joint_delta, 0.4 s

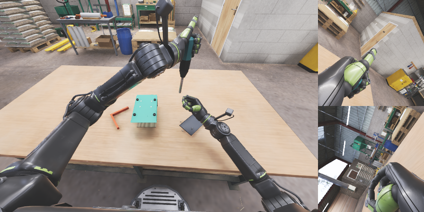R joints 10 33 -23 105 134 -18 6, 498 -94 990, 11 95 28, 99 -11 -4, 0, tips 18 40 106, 19 50 107, 6 44 67, -10 41 59, -21 40 54. L joints 72 12 -53 110 23 -60 132, 505 -143 1246, 19 -98 -6, -98 -20 1, 0, tips 65 -96 79, 22 -37 71, 5 -35 73, -11 -34 73, -29 -48 79. Torso joints 399. Base. Head 2 47. Camera 103 0 1368, 68 2 -73, 3 -100 0

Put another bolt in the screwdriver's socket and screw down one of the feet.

R496495505495501493494501t500502499i501498499m500500500r500500500l500500499 L485644554576623534453500t500500500i500498494m500497493r500498495l500500498 T504 B500500500 E500500
